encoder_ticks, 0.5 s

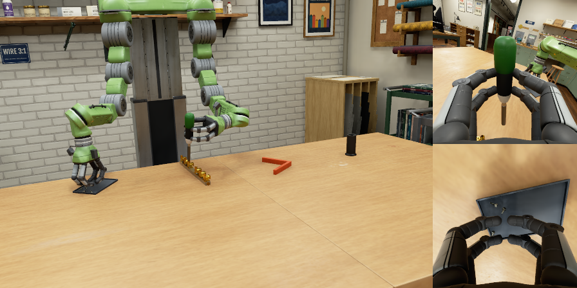R joints 28 8 22 68 44 -120 -118, 486 -398 780, 4 4 -100, -66 76 0, 7, tips 18 -12 130, 18 12 130, -18 12 131, -18 -12 131. L joints 0 -6 36 56 111 -82 33, 567 -37 949, 34 -94 -6, -91 -35 23, 21, tips 19 18 145, 18 -19 145, -18 -20 145, -18 18 145. Torso joints 733. Base. Camera 1858 -417 1242, -91 34 -25, 36 93 -5
2366,2140,2296,2825,2546,684,708,7,18,-12,130,18,12,130,-18,12,131,-18,-12,131,2049,1976,2458,2684,3316,1111,2427,21,19,18,145,18,-19,145,-18,-20,145,-18,18,145,733,0,0,2048

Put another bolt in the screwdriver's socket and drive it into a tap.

2366,2140,2295,2824,2546,685,708,7,18,-12,130,18,11,130,-18,12,130,-18,-13,130,1936,1868,2495,2827,3248,1339,2277,6,18,-13,128,17,24,118,-19,24,119,-19,-26,116,734,0,0,2048
